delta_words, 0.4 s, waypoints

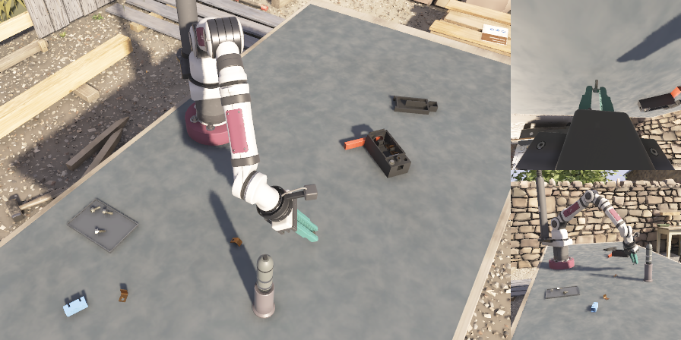R 128 825 578, 57 81 12, 5 -19 98, 13. Camera 880, 0 73 68, 100 0 0

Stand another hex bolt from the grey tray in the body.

R right 127 up 14 away 80 tipaway 1 ccw 15 tipright 17 close 13
